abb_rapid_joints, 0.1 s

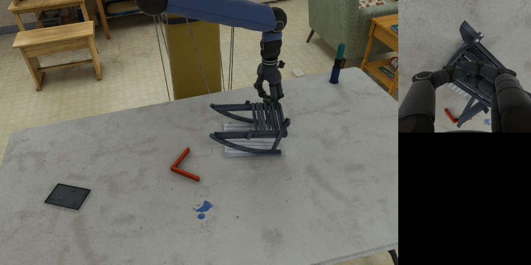R joints 85 4 -109 94 -71 -6 157, 642 169 157, -1 1 -100, 92 39 -1, 0, tips 0 -6 157, 15 4 159, -15 6 160. Torso joints 875. Base. Camera 1745 -294 1038, -74 11 -66, 21 98 -7
MoveAbsJ [84.6,3.6,-108.5,93.8,-71.4,-5.8,156.8], vmax, fine, tool0;
g_MoveTo 0.0;
Set_thumb [0.0,-6.1,157.2];
Set_index [15.2,3.7,158.7];
Set_middle [-15.2,5.6,159.6];
Set_torso [875.3];
Set_base [0.0,0.0,0.0];

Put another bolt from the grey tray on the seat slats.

MoveAbsJ [83.9,3.7,-108.9,93.2,-70.9,-6.4,156.2], vmax, fine, tool0;
Set_thumb [0.0,-3.4,155.3];
Set_index [15.2,2.7,158.6];
Set_middle [-15.2,3.4,158.5];
